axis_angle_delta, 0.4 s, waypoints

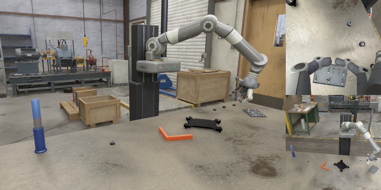R 536 364 77, -15 -25 -96, -86 50 1, 8, tips 0 -17 158, 30 125 157, 0 14 160, -30 125 157. Base. Camera 1342 -880 426, -84 50 -22, 51 86 0

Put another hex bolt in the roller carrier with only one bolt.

position: 1.1 8.1 -2.8; rotation: 0.77 -0.50 -0.41 12.8; gripper: 0.8; thumb: 0.0 -0.1 0.0; index: 0.0 0.0 0.0; middle: 0.0 0.0 0.0; ring: 0.0 0.0 0.0
